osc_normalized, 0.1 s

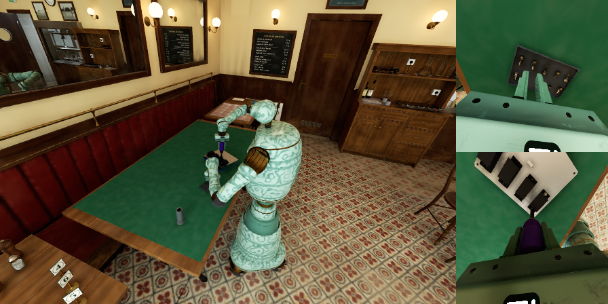R 439 -196 216, 0 0 -100, -87 -50 0, 37. L 387 83 44, 0 0 -100, 98 -18 0, 15. Base. Camera -81 1052 996, 30 -80 -52, -93 -37 4

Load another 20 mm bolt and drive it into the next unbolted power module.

[0.002, 0.001, -0.013, 0.000, 0.000, 0.000, 0.50, 0.001, 0.005, -0.004, 0.000, 0.000, 0.000, 0.72, 0.000, 0.000, 0.000]
